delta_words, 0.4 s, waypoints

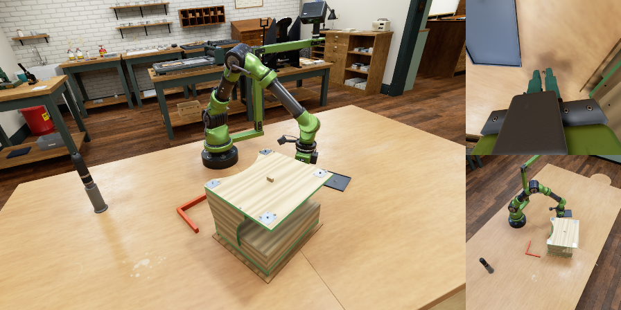R 203 550 746, -8 100 4, -39 0 -92, 12. Camera 1350, -4 50 86, 100 9 0

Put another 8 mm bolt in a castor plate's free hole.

R down 26 away 1 cw 1
